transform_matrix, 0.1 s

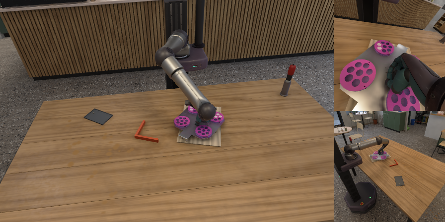R 519 36 24, -18 -29 -94, -84 55 -1, 0, tips 17 38 106, 19 51 108, 6 43 70, -10 41 62, -21 40 56. Base. Camera 1455 -187 877, -78 5 -62, 10 99 -4
matrix: -0.518 -0.835 -0.184 0.519 -0.784 0.550 -0.289 0.036 0.343 -0.005 -0.939 0.024; gripper: 0.000; thumb: 0.017 0.038 0.106; index: 0.019 0.051 0.108; middle: 0.006 0.043 0.070; ring: -0.010 0.041 0.062; little: -0.021 0.040 0.056
base: 0.000 0.000 0.000

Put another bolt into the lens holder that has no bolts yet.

matrix: -0.518 -0.835 -0.184 0.519 -0.784 0.550 -0.289 0.037 0.342 -0.005 -0.940 0.030; thumb: 0.017 0.039 0.105; index: 0.019 0.050 0.107; ring: -0.010 0.041 0.063
